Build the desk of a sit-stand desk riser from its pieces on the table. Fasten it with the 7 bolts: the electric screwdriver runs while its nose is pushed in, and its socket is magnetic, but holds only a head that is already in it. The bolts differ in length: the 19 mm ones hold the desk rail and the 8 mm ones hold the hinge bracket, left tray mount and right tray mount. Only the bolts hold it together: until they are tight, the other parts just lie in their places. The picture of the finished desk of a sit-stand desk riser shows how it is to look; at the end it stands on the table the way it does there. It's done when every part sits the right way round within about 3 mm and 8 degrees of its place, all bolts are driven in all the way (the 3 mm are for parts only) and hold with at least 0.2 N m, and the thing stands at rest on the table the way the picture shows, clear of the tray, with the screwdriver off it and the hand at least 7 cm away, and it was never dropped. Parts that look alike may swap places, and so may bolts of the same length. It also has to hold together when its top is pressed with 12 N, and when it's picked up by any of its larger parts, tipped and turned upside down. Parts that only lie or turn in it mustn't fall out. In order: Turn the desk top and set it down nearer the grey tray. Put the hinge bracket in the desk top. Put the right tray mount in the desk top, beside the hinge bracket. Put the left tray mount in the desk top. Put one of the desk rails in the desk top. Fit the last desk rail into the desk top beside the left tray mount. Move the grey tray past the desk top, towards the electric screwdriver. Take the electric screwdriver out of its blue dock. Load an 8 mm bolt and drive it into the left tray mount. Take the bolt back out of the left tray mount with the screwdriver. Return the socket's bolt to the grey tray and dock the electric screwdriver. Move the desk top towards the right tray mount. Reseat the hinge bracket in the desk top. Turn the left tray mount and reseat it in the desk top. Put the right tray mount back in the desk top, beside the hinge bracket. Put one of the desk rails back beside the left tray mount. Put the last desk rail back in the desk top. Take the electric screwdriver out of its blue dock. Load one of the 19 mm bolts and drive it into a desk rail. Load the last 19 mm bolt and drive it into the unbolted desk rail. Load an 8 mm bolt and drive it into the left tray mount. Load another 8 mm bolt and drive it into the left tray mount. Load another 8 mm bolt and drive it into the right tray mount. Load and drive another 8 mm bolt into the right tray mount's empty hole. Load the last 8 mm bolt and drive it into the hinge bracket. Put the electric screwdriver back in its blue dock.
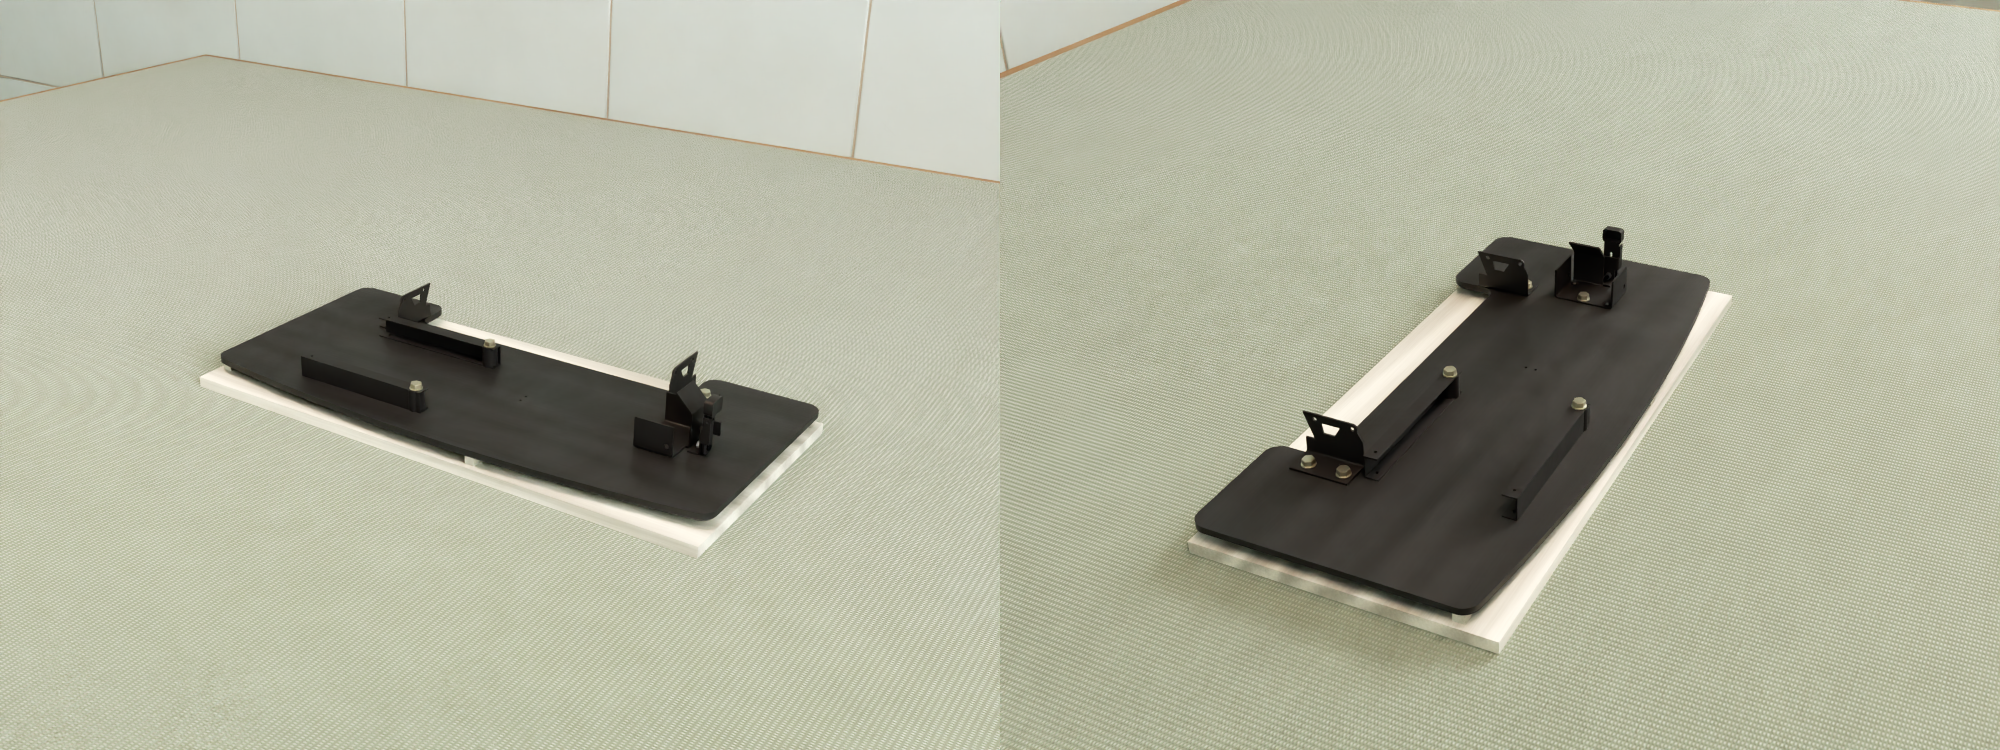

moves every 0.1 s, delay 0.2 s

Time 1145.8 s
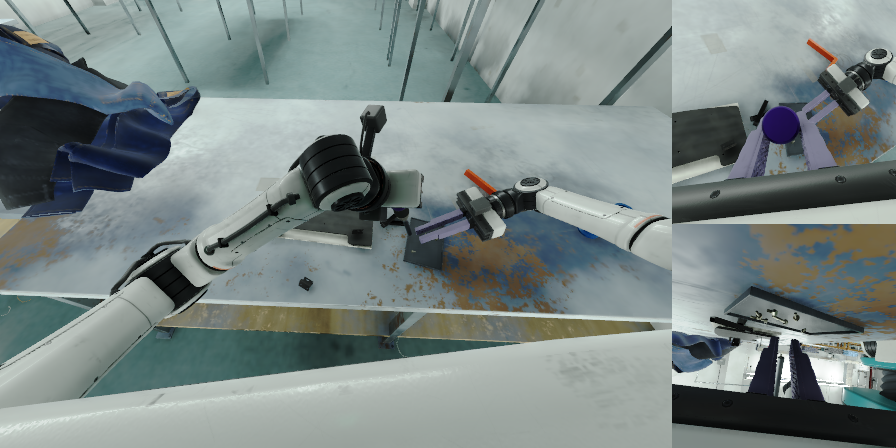C554 R554625331410541483519500402016e619562276 L533588329550571550586463465037e438582284 E494554

hold
hold
hold
hold
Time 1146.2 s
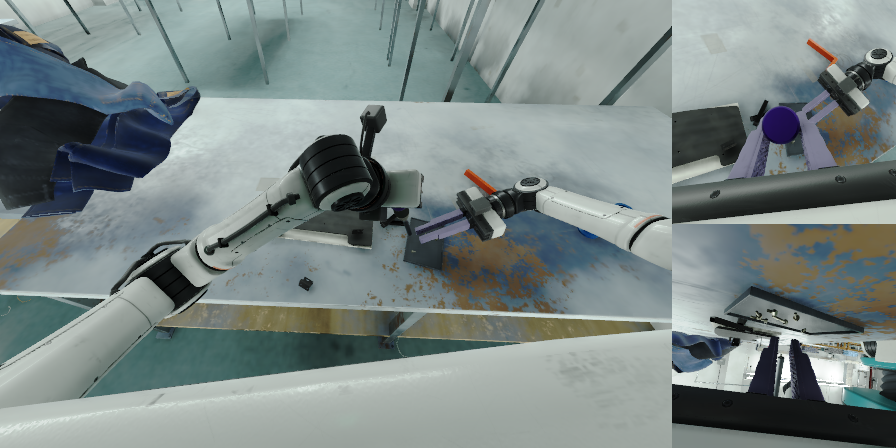C554 R554625331410541483519500402016e619562276 L533588329550571550586463465037e438582284 E494554

hold
hold
hold
hold
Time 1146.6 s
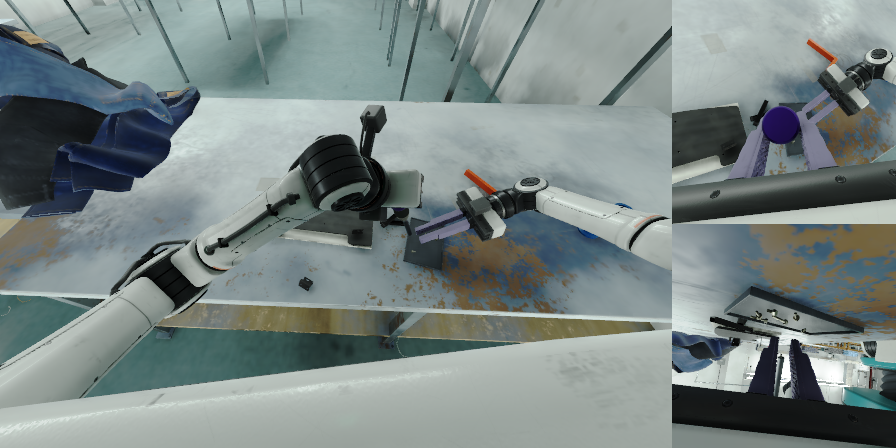C554 R554625331410541483519500402016e619562276 L533588329550571550586463465037e438582284 E494554

hold
hold
hold
hold
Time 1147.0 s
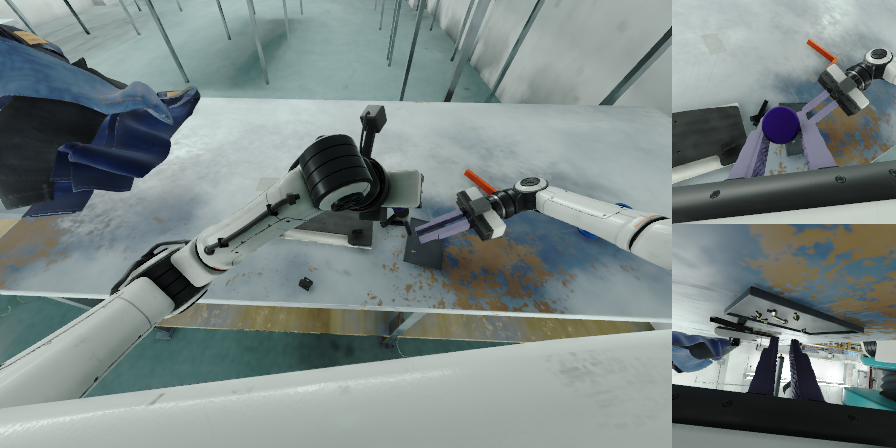C554 R554625331410541483519500402016e619562276 L533588329550571550586463465037e438582284 E494554

hold
hold
hold
hold
hold
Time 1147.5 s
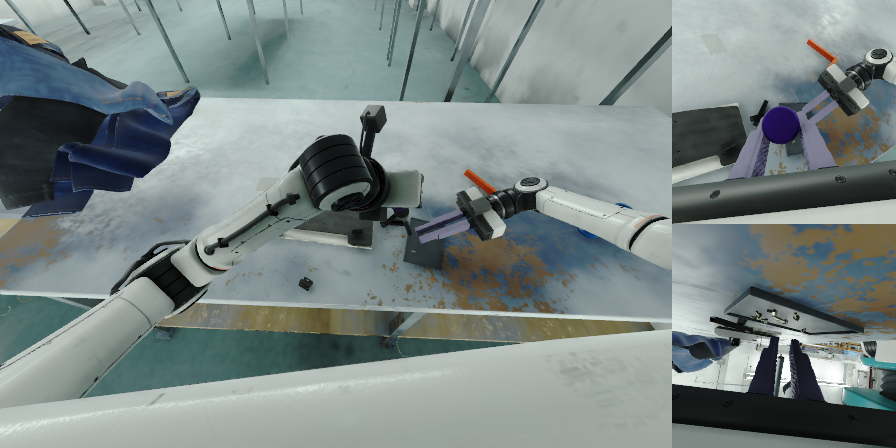C554 R554625331410541483519500402016e619562276 L533588329550571550586463465037e438582284 E494554

hold
hold
hold
hold
hold
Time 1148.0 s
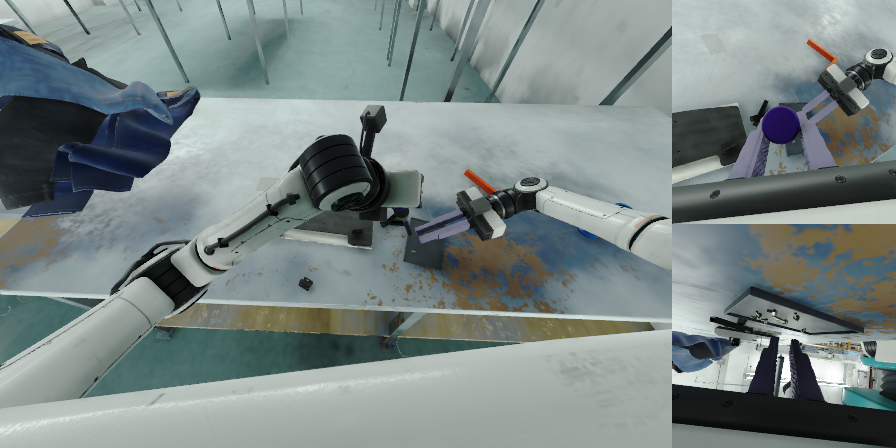C554 R554625331410541483519500402016e619562276 L533588329550571550586463465037e438582284 E494554

hold
hold
hold
hold
